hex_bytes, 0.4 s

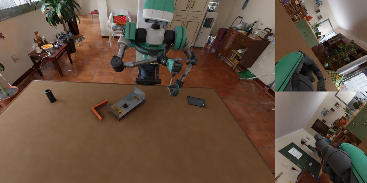R 338 396 692, 92 -9 -38, -39 -13 -91, 0, tips 66 94 80, 21 36 69, 5 32 58, -11 29 54, -27 36 68. L 274 616 707, -92 -21 -32, -32 -1 95, 0, tips 17 -39 106, 19 -51 108, 7 -43 71, -10 -41 63, -22 -40 57. Base. Camera 1515, 5 68 74, 100 -7 0

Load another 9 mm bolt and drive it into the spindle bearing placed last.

74B7E47FB81A812809FFF800800800800800800800800800800800800800800800800800800800800800FFF800800800800800800800800800800800800800800800800800800
